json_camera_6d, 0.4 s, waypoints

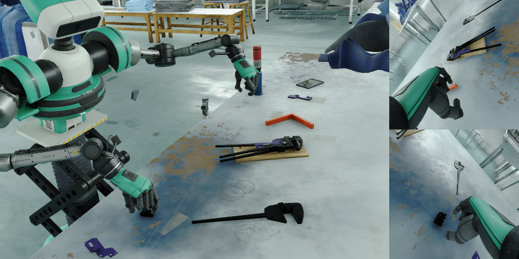R -144 221 1146, 8 90 43, 97 3 -23, 30, tips 15 16 125, 15 78 125, 6 43 74, -10 40 66, -21 39 59. L 200 -137 1632, 9 89 45, -53 -35 78, 27, tips 16 -18 107, 16 -76 107, 6 -44 74, -10 -40 66, -21 -39 60. Base. Camera 720, -9 -90 -43
{"right": {"position": [-0.144, 0.221, 1.146], "rotation": [0.223, -0.435, 0.872, 0.972, 0.028, -0.235], "gripper": 0.030, "thumb": [0.015, 0.016, 0.125], "index": [0.015, 0.078, 0.125], "middle": [0.006, 0.043, 0.074], "ring": [-0.010, 0.040, 0.066], "little": [-0.021, 0.039, 0.059]}, "left": {"position": [0.200, -0.137, 1.632], "rotation": [-0.845, 0.305, -0.439, -0.528, -0.346, 0.776], "gripper": 0.027, "thumb": [0.016, -0.018, 0.107], "index": [0.016, -0.076, 0.107], "middle": [0.006, -0.044, 0.074], "ring": [-0.010, -0.040, 0.066], "little": [-0.021, -0.039, 0.060]}, "base": [0.000, 0.000, 0.000]}

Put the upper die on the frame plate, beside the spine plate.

{"right": {"position": [-0.139, 0.227, 1.164], "rotation": [0.222, -0.445, 0.868, 0.971, 0.023, -0.237], "gripper": 0.029, "thumb": [0.015, 0.016, 0.125], "index": [0.015, 0.078, 0.125], "middle": [0.006, 0.043, 0.074], "ring": [-0.010, 0.040, 0.066], "little": [-0.021, 0.039, 0.060]}, "left": {"position": [0.200, -0.137, 1.632], "rotation": [-0.845, 0.304, -0.439, -0.527, -0.346, 0.776], "gripper": 0.027, "thumb": [0.016, -0.018, 0.107], "index": [0.016, -0.076, 0.107], "middle": [0.006, -0.044, 0.073], "ring": [-0.010, -0.040, 0.066], "little": [-0.021, -0.039, 0.060]}, "base": [0.000, 0.000, 0.000]}
